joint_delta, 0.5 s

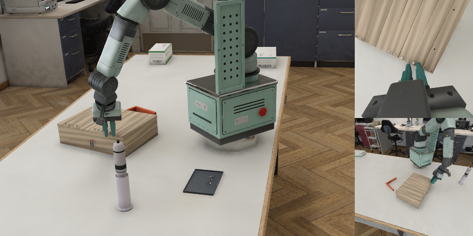R joints -87 52 -7 102 -26 35 131, 148 420 97, 34 -15 -93, -44 -90 -2, 14. Camera -1368 1002 772, 81 -46 -37, -51 -86 -5

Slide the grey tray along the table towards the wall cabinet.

R494486500513495498494496
